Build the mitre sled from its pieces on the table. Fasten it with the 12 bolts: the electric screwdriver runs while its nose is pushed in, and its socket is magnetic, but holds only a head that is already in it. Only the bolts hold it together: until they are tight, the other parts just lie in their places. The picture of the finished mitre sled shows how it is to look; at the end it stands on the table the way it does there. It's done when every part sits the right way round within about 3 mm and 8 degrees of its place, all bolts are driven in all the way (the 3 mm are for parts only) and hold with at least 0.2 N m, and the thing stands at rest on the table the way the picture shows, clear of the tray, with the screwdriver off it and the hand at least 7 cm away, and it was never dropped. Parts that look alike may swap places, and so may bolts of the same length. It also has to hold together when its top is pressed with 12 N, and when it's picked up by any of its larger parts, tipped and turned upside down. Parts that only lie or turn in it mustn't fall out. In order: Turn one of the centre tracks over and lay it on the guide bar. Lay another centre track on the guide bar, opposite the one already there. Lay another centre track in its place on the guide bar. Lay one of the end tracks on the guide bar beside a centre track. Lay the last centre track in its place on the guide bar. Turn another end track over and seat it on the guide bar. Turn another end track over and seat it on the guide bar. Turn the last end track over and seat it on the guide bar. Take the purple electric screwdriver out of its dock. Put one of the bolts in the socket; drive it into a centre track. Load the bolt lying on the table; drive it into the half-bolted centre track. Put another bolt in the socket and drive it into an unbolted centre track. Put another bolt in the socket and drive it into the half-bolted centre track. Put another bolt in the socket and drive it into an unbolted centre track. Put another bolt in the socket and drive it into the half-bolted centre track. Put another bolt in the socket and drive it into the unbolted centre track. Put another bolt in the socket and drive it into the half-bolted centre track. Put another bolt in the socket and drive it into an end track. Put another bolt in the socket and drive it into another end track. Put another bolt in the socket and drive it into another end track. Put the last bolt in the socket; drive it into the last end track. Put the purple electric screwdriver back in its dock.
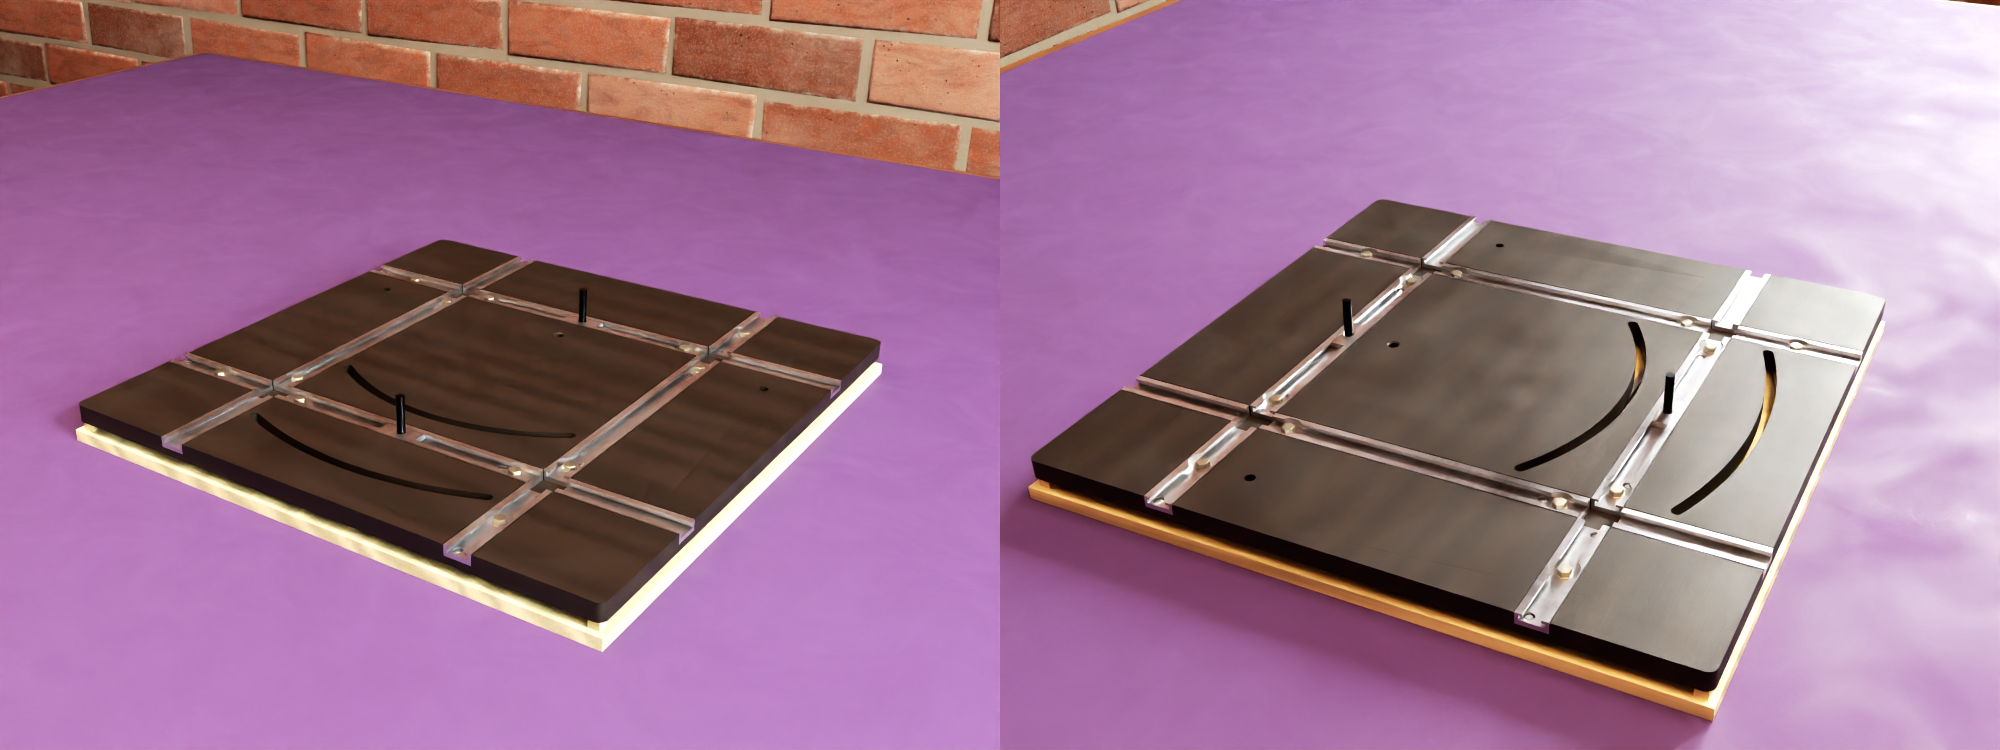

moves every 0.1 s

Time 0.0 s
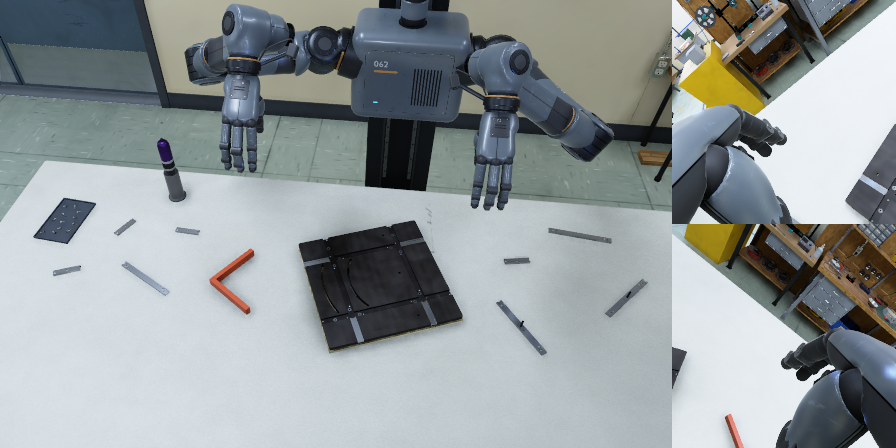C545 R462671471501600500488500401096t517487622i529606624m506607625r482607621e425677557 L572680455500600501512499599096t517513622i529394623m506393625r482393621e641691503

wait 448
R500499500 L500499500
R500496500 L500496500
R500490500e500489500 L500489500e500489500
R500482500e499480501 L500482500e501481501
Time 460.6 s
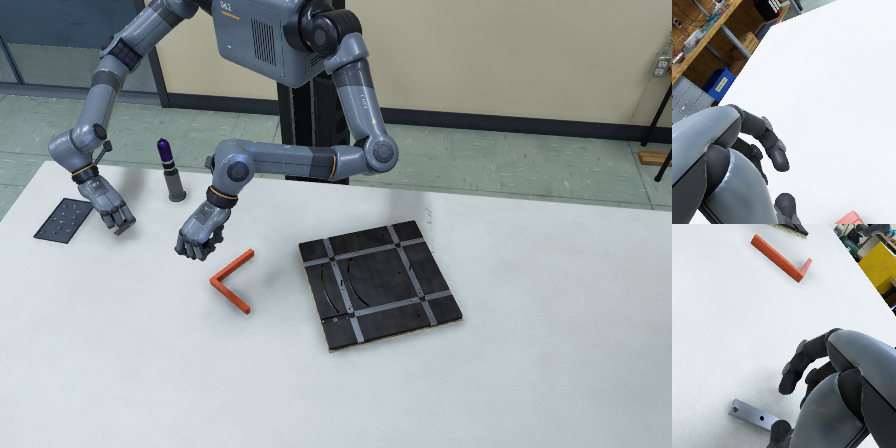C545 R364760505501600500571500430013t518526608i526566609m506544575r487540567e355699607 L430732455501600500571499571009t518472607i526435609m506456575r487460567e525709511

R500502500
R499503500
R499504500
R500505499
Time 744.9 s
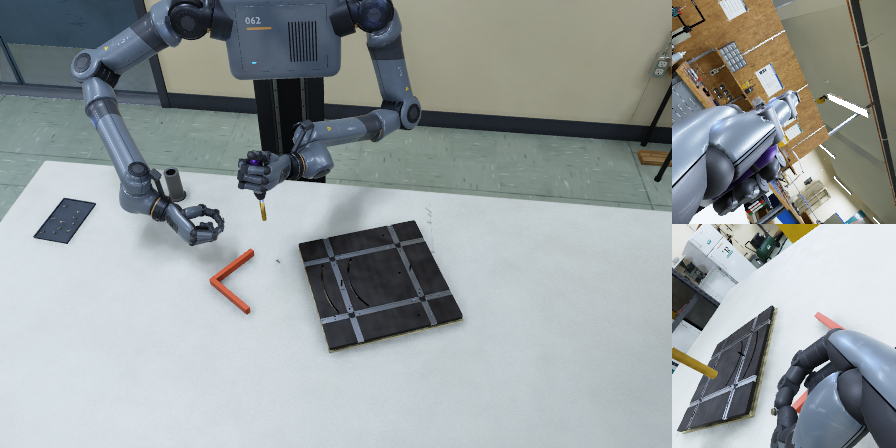C545 R436744489592520533527529408000t517539607i524550609m506544568r487542560e350690571 L446693484403475500495518598000t568406579i525453584m506462574r487461573e547726577

R523502488512490498500 L500502498
R523502487512490498500 L500502498
R522501486512491498500 L500502497
R523501487512491498500 L500502497
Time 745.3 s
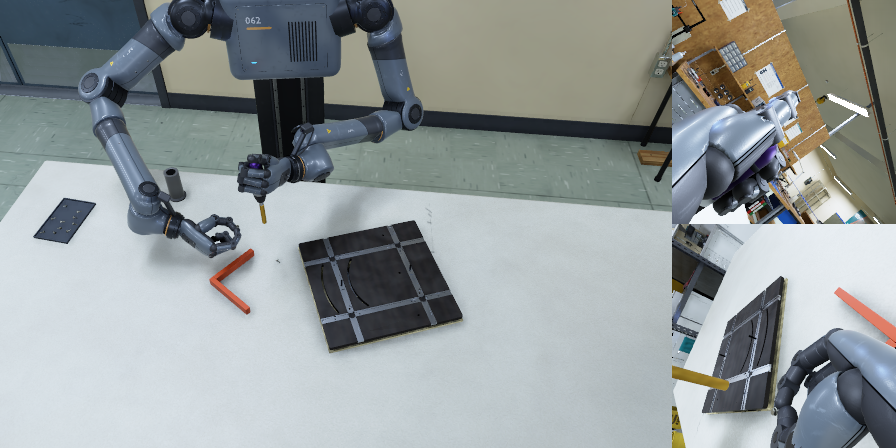C545 R446745483587508549541544420000t517539607i524550609m506544568r487542560e358695556 L446694483403475500495518598000t568406579i525453584m506462574r487461573e548725575

R524501488512490498500 L500502498
R523501489512491498500 L501502498
R521502492510493498500 L501502498
R519501497507494498500 L500501499
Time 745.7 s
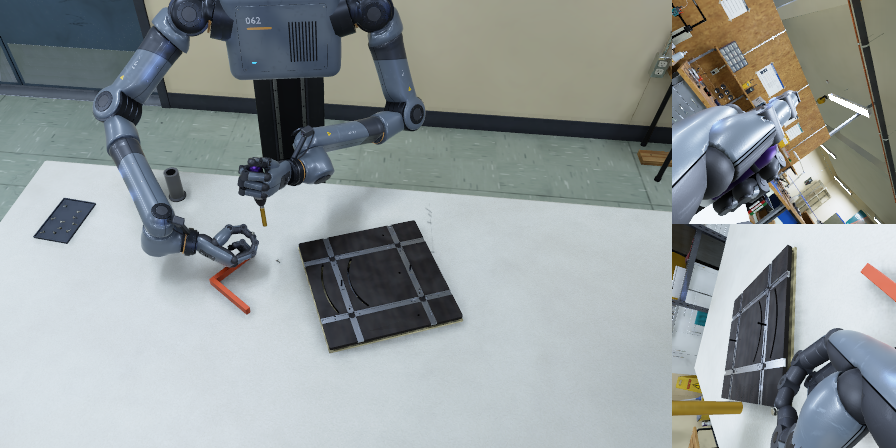C545 R455745479580496560553555435000t517539607i524550609m506544568r487542560e369699543 L446695482403475500495518598000t568406579i525453584m506462574r487461573e549724573

R517499501505496499500 L499500500
R513498504503498500500e504498494 L499500500
R509497505
R506497504500500500500 L500501500
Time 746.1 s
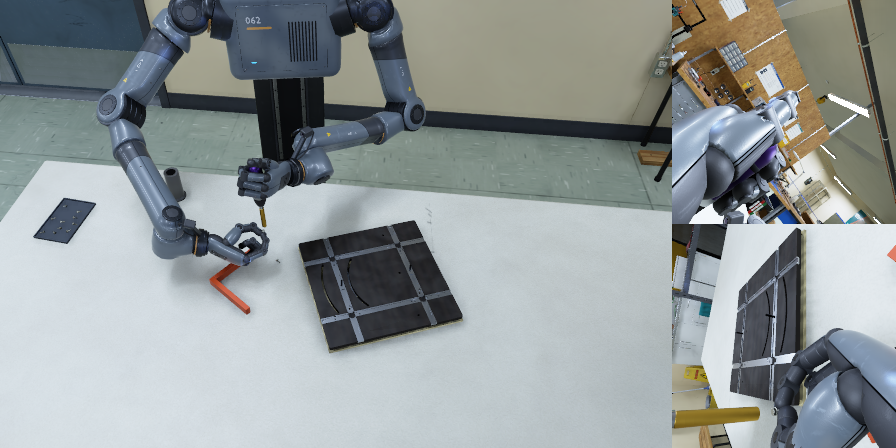C545 R461744481577493563555557439000t517539607i524550609m506544568r487542560e372700540 L446695482403475500495518598000t568406579i525453584m506462574r487461573e549724573

R503499504
hold
R501499501
hold
hold
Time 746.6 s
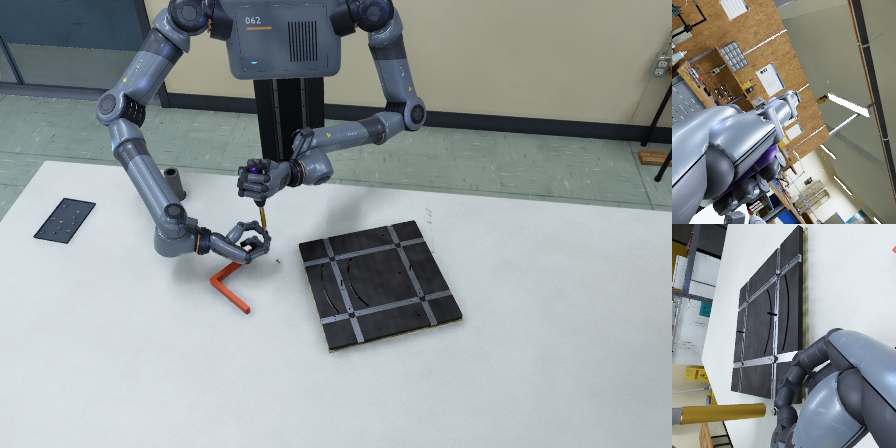C545 R461744482578493563555557439000t517540607i524550609m506544568r487542560e371700541 L446696482403475500495518598000t568406579i525453584m506462574r487461573e550724572

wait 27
Rt502504498
hold
hold
hold
hold
hold
hold
hold
hold
L501500501
L502501502499500500500
L502503503498499501500
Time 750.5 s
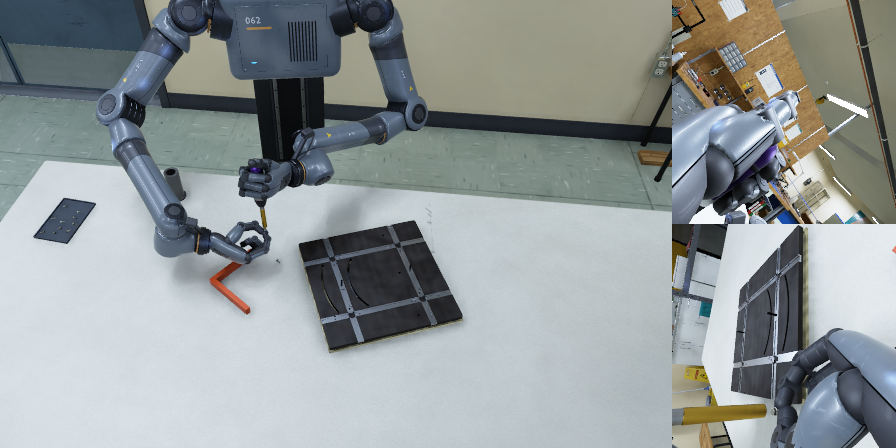C545 R461744482578493563555557439000t517540607i524550609m506544568r487542560e371700541 L446696482403474500495519598000t568406579i525453584m506462574r487461573e551723572

R500500500 L502503503
L501503502
L500501502499500500500
L500500501
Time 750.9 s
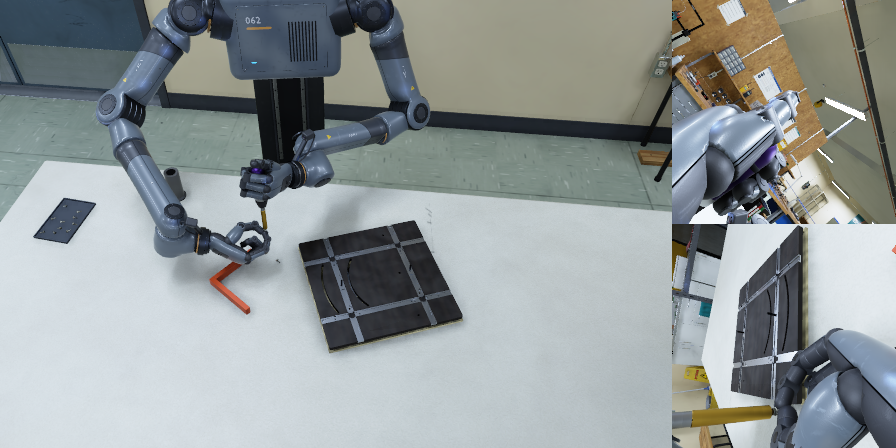C545 R461744482578493563555557439000t517540607i524550609m506544568r487542560e371700541 L447697483404473499494520598000t568406579i525453584m506462574r487461573e552723572

hold
hold
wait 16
L500500500
L500501500
